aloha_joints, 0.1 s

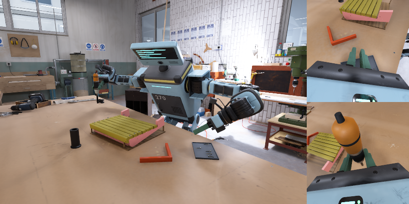R joints 95 85 -37 131 -98 57 25, 514 -322 989, 75 34 -57, 42 -91 1, 35. L joints 111 79 -78 80 -39 74 -94, 537 434 854, 24 -78 -58, -97 -16 -19, 13. Torso joints 268. Base. Camera 1240 719 1153, -78 -59 -22, -60 80 0
[1.941, 1.374, -1.355, 1.400, -0.677, 1.288, -1.648, 0.12, 1.659, 1.491, -0.644, 2.285, -1.714, 0.996, 0.430, 0.31, 0.268, 0.000, 0.000, 0.000]

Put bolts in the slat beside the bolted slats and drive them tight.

[1.879, 1.386, -1.358, 1.284, -0.587, 1.308, -1.644, 0.12, 1.660, 1.491, -0.643, 2.285, -1.714, 0.997, 0.431, 0.00, 0.268, 0.000, 0.000, 0.000]
